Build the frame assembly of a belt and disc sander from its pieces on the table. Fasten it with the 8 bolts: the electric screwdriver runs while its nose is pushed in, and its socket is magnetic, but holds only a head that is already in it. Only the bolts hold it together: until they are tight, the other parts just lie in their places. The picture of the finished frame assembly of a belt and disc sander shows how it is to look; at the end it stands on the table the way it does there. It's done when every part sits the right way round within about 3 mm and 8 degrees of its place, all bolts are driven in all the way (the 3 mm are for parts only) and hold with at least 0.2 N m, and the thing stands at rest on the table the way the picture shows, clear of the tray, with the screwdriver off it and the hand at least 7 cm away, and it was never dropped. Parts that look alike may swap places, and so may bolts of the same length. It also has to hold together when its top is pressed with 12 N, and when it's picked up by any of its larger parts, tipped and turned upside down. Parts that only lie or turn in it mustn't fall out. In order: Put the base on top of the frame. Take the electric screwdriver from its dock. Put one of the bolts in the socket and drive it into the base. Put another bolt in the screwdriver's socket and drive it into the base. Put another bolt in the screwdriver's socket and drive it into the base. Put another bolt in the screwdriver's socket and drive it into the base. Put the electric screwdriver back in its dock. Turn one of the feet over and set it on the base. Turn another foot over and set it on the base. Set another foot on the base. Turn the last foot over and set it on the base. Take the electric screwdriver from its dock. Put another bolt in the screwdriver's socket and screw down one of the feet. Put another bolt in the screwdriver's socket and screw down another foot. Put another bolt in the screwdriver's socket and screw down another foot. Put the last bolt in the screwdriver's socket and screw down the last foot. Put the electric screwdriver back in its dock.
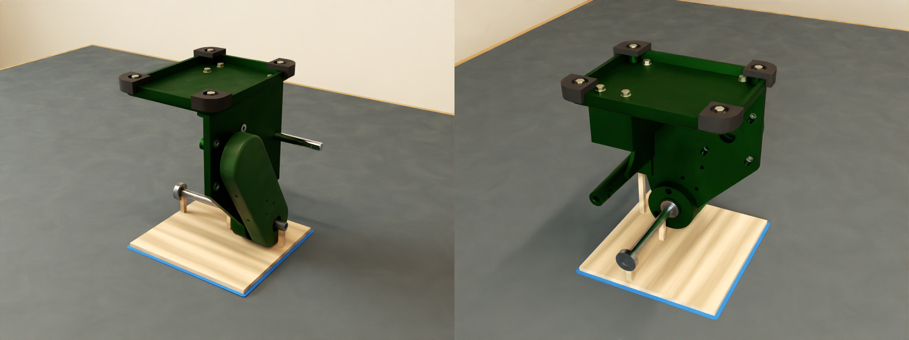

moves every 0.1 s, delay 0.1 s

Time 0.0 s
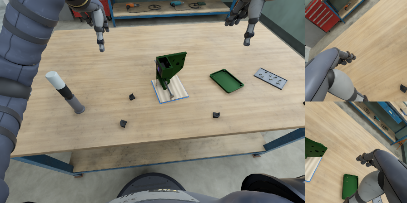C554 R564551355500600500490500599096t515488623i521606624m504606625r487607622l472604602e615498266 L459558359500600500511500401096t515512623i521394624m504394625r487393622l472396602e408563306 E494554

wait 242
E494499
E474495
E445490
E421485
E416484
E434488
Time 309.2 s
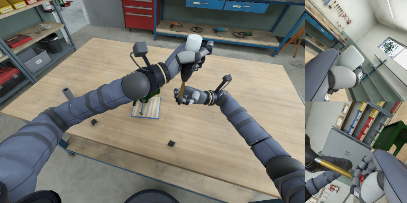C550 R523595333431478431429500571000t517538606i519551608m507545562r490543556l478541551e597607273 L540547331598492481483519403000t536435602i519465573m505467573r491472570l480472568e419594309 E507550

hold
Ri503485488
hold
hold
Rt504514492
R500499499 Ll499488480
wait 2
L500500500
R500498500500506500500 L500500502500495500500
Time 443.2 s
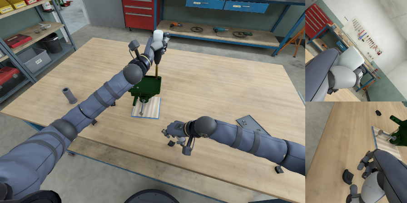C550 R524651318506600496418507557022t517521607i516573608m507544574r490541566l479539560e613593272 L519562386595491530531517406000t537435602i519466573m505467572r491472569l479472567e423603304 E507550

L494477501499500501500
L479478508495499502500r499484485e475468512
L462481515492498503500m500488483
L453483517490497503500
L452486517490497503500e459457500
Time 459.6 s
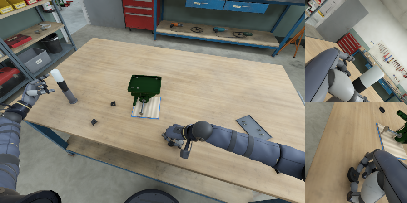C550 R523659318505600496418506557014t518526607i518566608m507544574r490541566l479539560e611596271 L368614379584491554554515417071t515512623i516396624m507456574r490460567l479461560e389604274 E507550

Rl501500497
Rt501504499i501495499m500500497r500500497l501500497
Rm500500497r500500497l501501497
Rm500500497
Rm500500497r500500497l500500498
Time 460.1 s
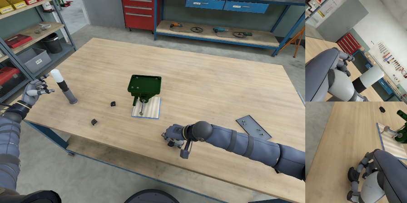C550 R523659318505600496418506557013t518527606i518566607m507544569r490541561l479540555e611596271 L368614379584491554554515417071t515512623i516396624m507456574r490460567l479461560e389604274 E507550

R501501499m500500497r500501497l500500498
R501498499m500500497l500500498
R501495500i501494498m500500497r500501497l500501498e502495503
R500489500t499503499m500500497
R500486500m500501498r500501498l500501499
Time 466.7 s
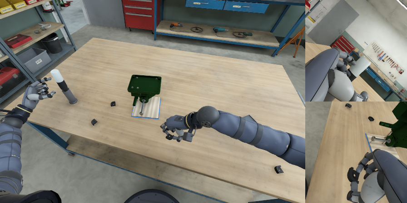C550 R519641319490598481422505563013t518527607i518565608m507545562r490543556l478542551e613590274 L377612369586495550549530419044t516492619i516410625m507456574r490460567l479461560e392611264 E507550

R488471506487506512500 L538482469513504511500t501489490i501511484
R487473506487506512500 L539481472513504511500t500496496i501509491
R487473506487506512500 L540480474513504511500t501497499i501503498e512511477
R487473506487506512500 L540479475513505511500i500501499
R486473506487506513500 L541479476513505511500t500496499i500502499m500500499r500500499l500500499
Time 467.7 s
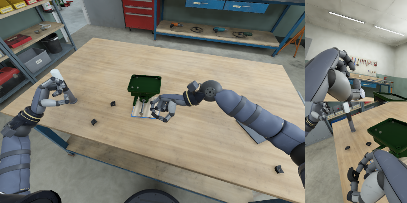C550 R500608325440560447437507578013t518527607i518565608m507545562r490543556l478542551e606591282 L424588340591514540512582444011t517471604i518434605m507456571r490460564l479461557e407624239 E507550

R481478506487506512500 L544478487513504511500i499493502l500500503
R480479506487507512500 L544479489512504511500r500499501e502501505
R479480506487507512500 L543481493511504511500
R479481506488506513500 L541484496510503509500
R477482506488506513500 L535491501507502506500
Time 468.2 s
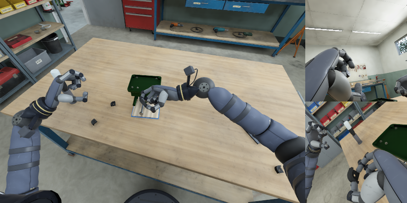C550 R489596328424533444444512582013t518527607i518565608m507545562r490543556l478542551e600594284 L446578336590524538492592462022t517479606i517427607m507456574r490460566l479461560e408625240 E507550

R476483506487506512500 L528499505503501503500
R475484506487506512500 L519503506
R474486506487507512500 L512503504
R472488506487507512500e481509503 L506502502
R471490506487507512500
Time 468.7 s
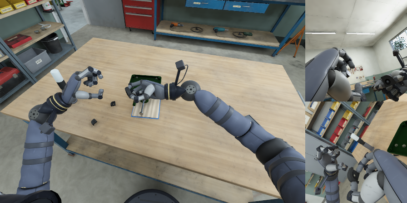C550 R473585332413497450451522584013t518527607i518565608m507545562r490543556l478542551e588601286 L458578338589526537487593466022t517479606i517427607m507456574r490460566l479461560e412627245 E507550

R473492505488506511500
R475493504489505510500 L500500500
R480494504492505508500
R488496503495503506500 L500500500501500500500
R494498501497502503500
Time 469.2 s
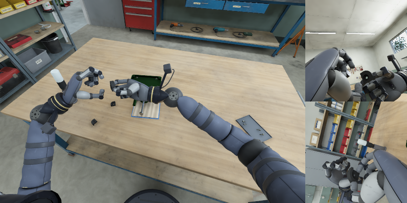C550 R461581335412474460453528584013t518527607i518565608m507545562r490543556l478542551e577607286 L458579338589525538488593467022t517479606i517427607m507456574r490460566l479461560e412627245 E507550

hold
hold
hold
R500500500
hold
hold
hold
Ri501494497
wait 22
L502500500
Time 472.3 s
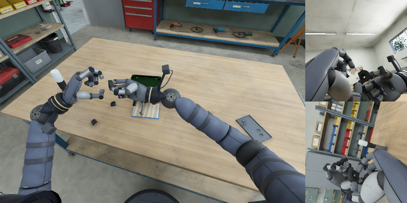C550 R461581335412473461454529584013t518527607i518565608m507545562r490543556l478542551e577606287 L458579338589525538488594467022t517479606i517427607m507456574r490460566l479461560e412627245 E507550

L504500500500500499500
L506501500500499499500e502501498
L509502501500498499500
L510502501
L509502502500499499500
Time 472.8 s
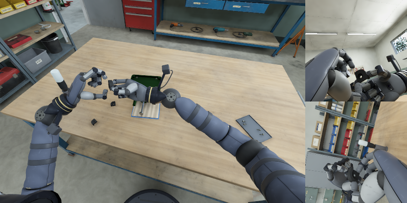C550 R461581335412473461454529584013t518527607i518565608m507545562r490543556l478542551e577606287 L461579338589524539489594467022t517479606i517427607m507456574r490460566l479461560e414627244 E507550

L507502503500500499500
L504501502
L502501501
L501500500
hold
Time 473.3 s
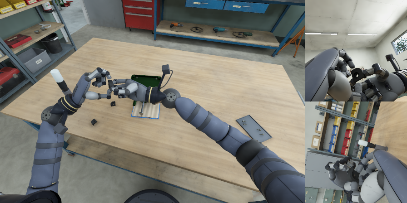C550 R461581335412473461454529584013t518527607i518565608m507545562r490543556l478542551e577606287 L464580339589523539490594467022t517479606i517427607m507456574r490460566l479461560e416628245 E507550

hold
Lt500497500i500503500
Lt500495500i500505500
hold
Li500505500
Li500505500
Lt500502500
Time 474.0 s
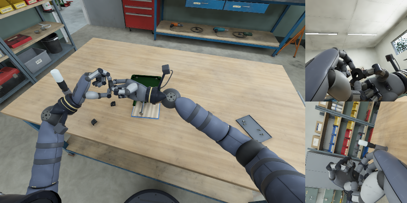C550 R461581335412473461454529584013t518527607i518565608m507545562r490543556l478542551e577606287 L464580339589523539490594467015t517474606i517432607m507456574r490460566l479461560e416628245 E507550

Li500501500
Lt500499500i500502499m500500499r500500498l500500499
Lm500500497r500500497l500500497
Lt501496499i501504498r500500497l501500497
Rt499503499 Li501504499m500500497r500500497
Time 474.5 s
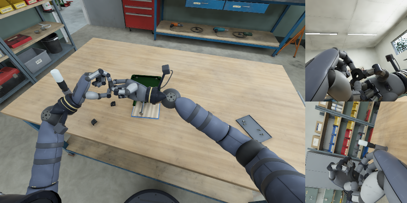C550 R461581335412473461454529584013t518527607i518565608m507545562r490543556l478542551e577606287 L464580339589523539490594467014t517474606i517435608m507456572r490460564l479461558e416628245 E507550

Lm500500497r500500497l501499497
Lm500500497r500500497
Lm500500497r500500497
Lm500500497r500499498l500499498
Lm500500497r500499498
Rt500503499
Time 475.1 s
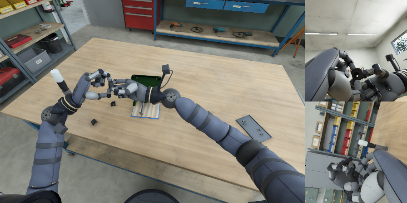C550 R461581335412473461454529584013t517527607i518565608m507545562r490543556l478542551e577606287 L464580339589523539490594467013t518473606i518435608m507456565r490459559l479459553e416628245 E507550

Lr499499499
Lt499498499
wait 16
Lt500499500
hold
hold
Lt500499499
Li500505498
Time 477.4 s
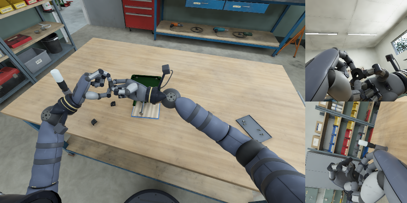C550 R461581335412473461454529584013t518527607i518565607m507545562r490543556l478542551e577606287 L464580339589523539490594467012t517473607i518435608m507456565r490459559l479459553e416628245 E507550

hold
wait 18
Rt500502499i501496498
Rt500501500i500498500
Rt500499500i500501500
Rt500497500i500502500
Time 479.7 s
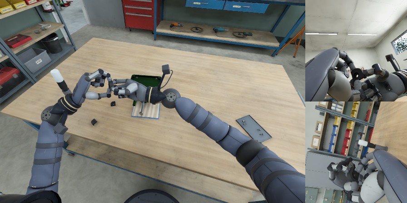C550 R461581335412473461454529584013t518527607i518565608m507545562r490543556l478542551e577606287 L464580339589523539490594467012t517473606i517435608m507456565r490459559l479459553e416628245 E507550

Rt500496500i500504500
Rt499495500i499505500
Rt499494500i499507500m500499505r500500503l500498504
Rm500498507r500499504l500499503
Rt499498500m500498508r500498507l501498506
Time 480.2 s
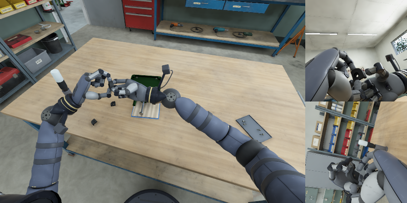C550 R461581335412473461454529584022t517521607i517571608m507545563r490543556l478542551e577606287 L464580339589523539490594467013t517473606i517435608m507456565r490459559l479459553e416628245 E507550

Rm500500506r500499504
Rm500500505r500500504l500500503
Rr500500502l500500502 L499500500t499499499
R501500500r500500502l500500502 L498500499
R504501502r500500502l501499502 L497499498
